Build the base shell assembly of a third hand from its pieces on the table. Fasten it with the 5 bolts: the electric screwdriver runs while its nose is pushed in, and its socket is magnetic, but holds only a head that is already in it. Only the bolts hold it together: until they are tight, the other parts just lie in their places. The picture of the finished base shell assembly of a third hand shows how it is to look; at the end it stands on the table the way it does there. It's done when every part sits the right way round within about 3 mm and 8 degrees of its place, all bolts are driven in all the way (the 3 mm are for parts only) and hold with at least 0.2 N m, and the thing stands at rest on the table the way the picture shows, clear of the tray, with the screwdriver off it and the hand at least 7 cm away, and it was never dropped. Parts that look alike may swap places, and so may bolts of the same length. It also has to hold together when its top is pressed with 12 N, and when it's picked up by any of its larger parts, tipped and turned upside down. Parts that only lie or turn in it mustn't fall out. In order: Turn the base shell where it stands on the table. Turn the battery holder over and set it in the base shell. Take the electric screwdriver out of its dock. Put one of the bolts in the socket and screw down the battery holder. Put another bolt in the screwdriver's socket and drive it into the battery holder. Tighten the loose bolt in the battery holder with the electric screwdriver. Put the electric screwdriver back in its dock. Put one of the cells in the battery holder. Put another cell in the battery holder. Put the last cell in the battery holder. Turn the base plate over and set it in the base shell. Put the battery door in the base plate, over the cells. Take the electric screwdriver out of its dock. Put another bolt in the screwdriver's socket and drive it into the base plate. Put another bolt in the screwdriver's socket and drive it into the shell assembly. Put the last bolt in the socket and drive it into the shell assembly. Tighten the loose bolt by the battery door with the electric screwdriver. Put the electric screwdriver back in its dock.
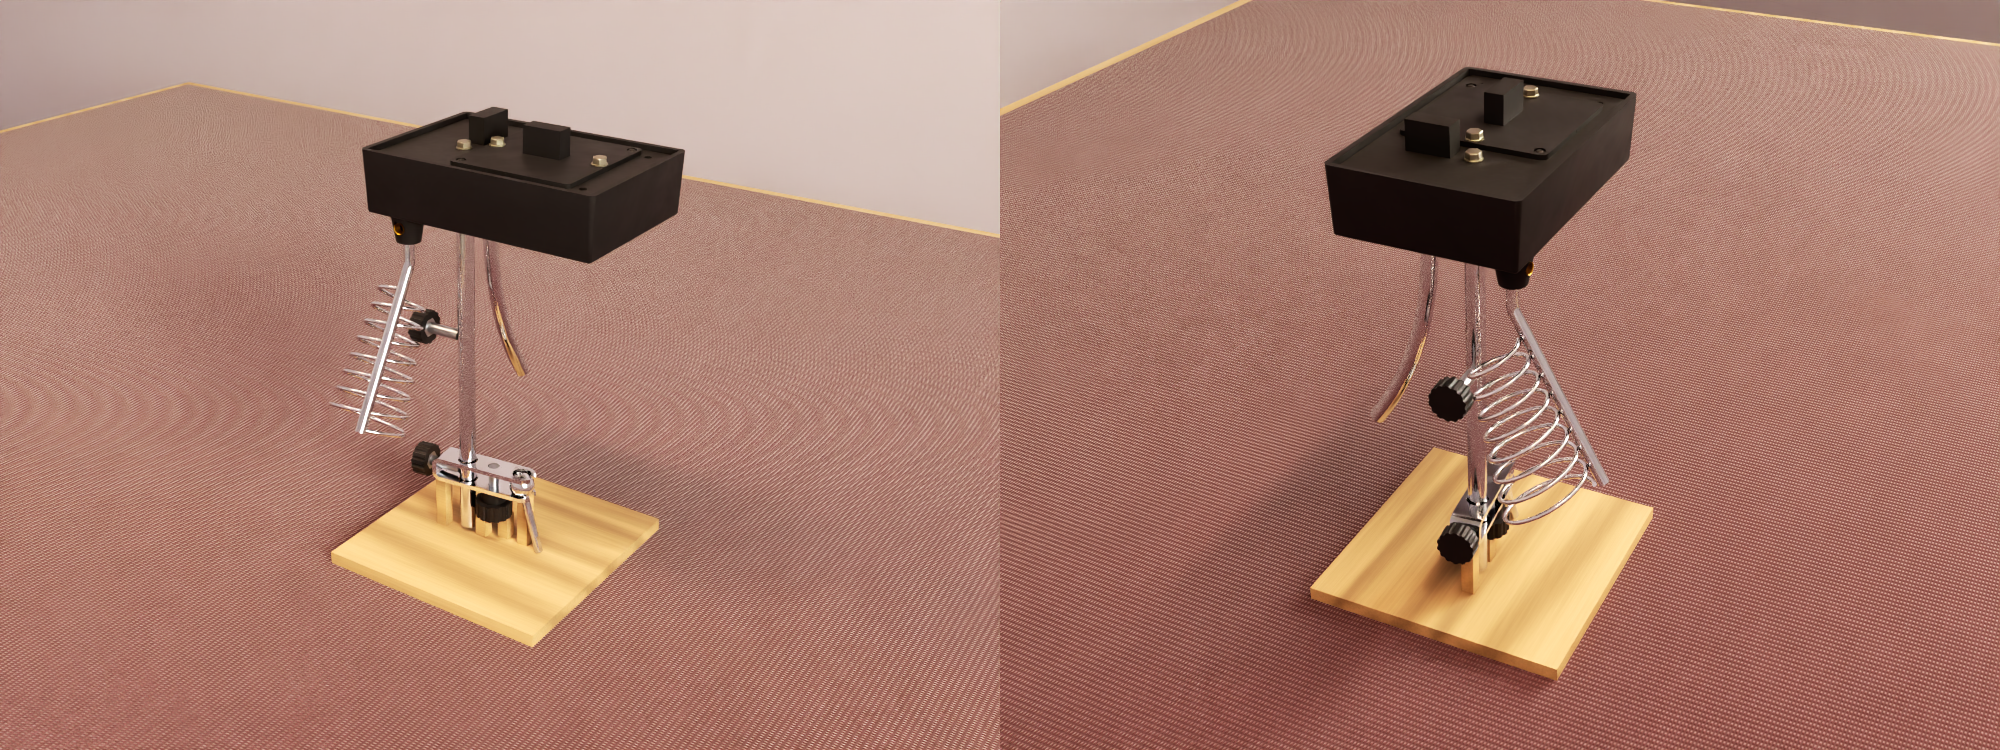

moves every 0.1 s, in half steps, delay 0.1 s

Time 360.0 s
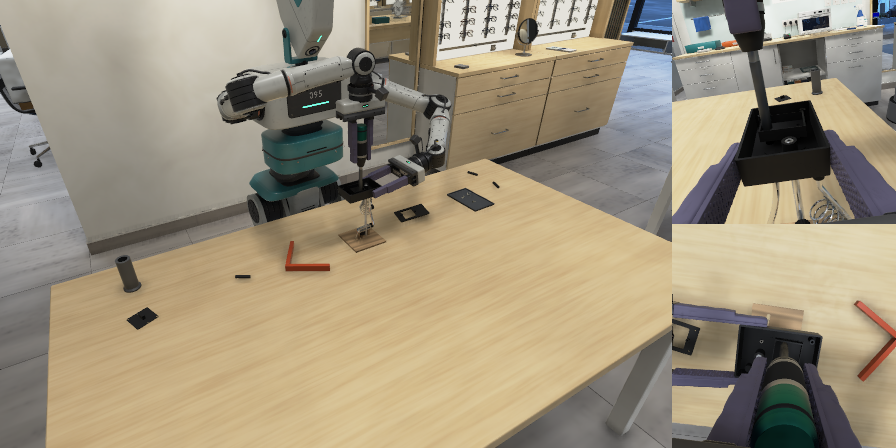C532 R515629536499600500412499452034e444574517 L519655545414517452451500587075e591626649

R502510501
hold
R502508501
R499508502
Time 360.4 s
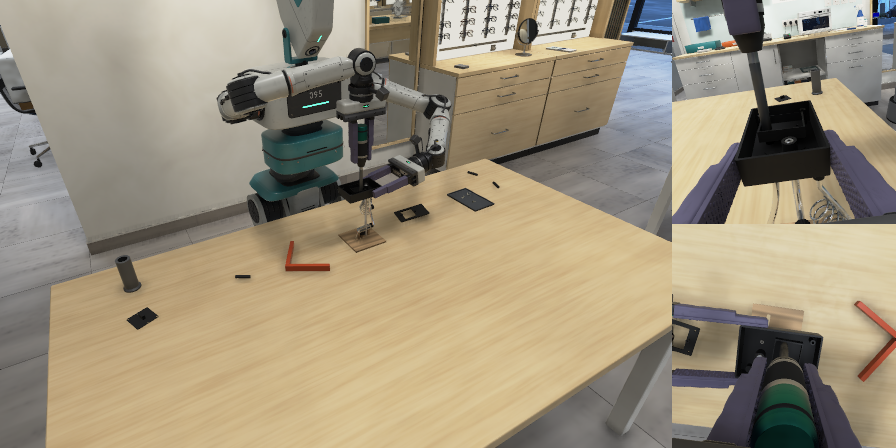C532 R515629536499600500412499452034e444574517 L519655545414517452451500587075e591626649

hold
hold
R500510500
R500508500
